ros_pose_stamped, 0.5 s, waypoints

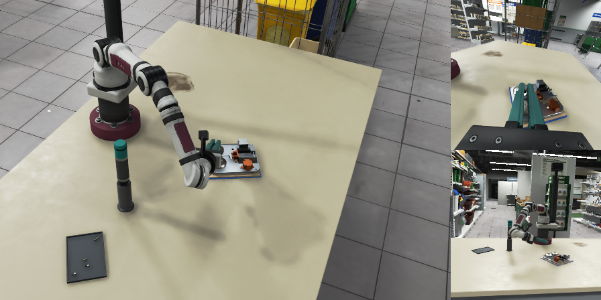R 397 -74 880, -15 94 -30, 98 18 5, 6. Camera 786 -1160 1820, -24 73 -64, 93 36 7
pose: {position: {x: 0.3970, y: -0.0737, z: 0.8798}, orientation: {x: -0.506, y: -0.627, z: -0.394, w: 0.442}}
gripper: {position: 0.0060}

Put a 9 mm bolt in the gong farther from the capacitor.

pose: {position: {x: 0.4025, y: -0.0539, z: 0.8194}, orientation: {x: -0.501, y: -0.605, z: -0.413, w: 0.461}}
gripper: {position: 0.0000}
